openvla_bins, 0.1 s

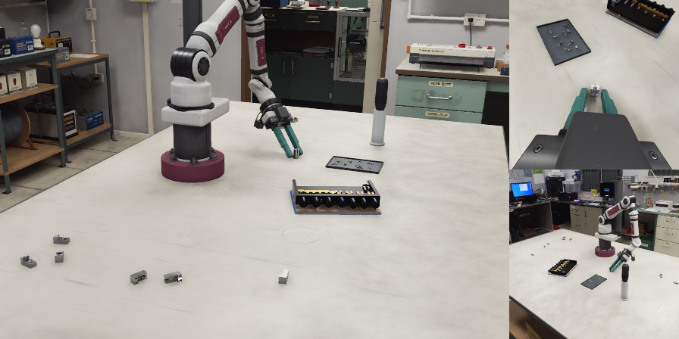R 116 -50 1712, 41 86 -31, -81 18 -56, 27. Camera 532, 1 -94 -33

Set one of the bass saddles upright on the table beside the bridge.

128 128 128 128 128 128 0
